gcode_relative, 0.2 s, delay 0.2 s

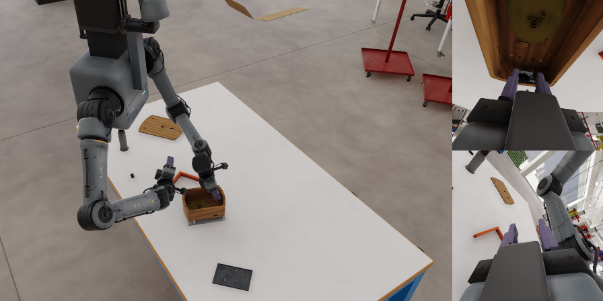R 195 -8 1013, -22 97 -10, 35 18 92, 46. L 409 7 860, 28 14 -95, -41 91 1, 37. Base. Camera 693 -1348 2277, -14 76 -64, 98 20 3

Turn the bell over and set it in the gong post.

T2 G91 G1 X0.6 Y0.3 Z-8.4 A0.0 B0.0 C0.0 S0.0
